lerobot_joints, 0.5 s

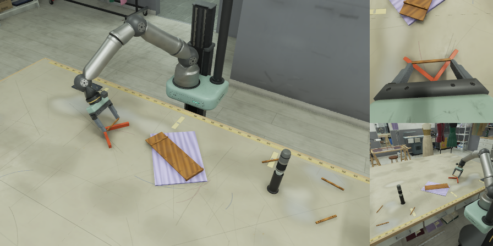R joints 32 47 15 80 20 70 -123, 599 -114 69, -3 54 -84, 100 6 0, 96. Torso joints 406. Base. Camera 1446 675 1030, -69 -33 -65, -47 88 5
{"j1.pos": 32.2, "j2.pos": 46.6, "j3.pos": 15.4, "j4.pos": 79.9, "j5.pos": 20.1, "j6.pos": 69.6, "j7.pos": -123.2, "grip.pos": 87, "t1.pos": 405.8, "forward.pos": 0.0, "left.pos": 0.0, "turn_left.pos": 0.0}

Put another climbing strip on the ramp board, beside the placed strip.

{"j1.pos": 14.4, "j2.pos": 34.7, "j3.pos": 6.7, "j4.pos": 93.2, "j5.pos": 10.9, "j6.pos": 53.9, "j7.pos": -102.1, "grip.pos": 79, "t1.pos": 404.4, "forward.pos": 0.0, "left.pos": 0.1, "turn_left.pos": 0.0}
